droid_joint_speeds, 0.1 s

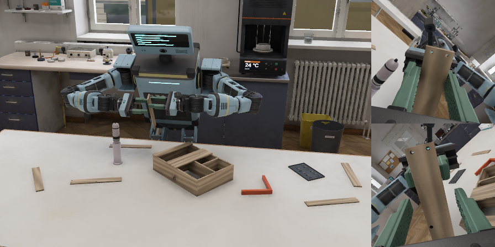R joints 101 47 -73 110 -24 30 -45, 487 -16 1043, 0 100 0, 86 0 -51, 56. L joints 109 46 -77 107 -19 31 -46, 502 14 1070, 0 -100 0, -86 0 50, 34. Torso joints 354. Base. Camera 2185 440 1643, -92 -15 -37, -16 99 1

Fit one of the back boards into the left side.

[0.47, 0.39, -0.31, 0.04, -0.26, 0.33, 0.41, 0.49, 0.75, 0.26, -0.59, -0.05, -0.35, 0.34, 0.69, 0.74, 0.000, 0.000, 0.000, 0.00]
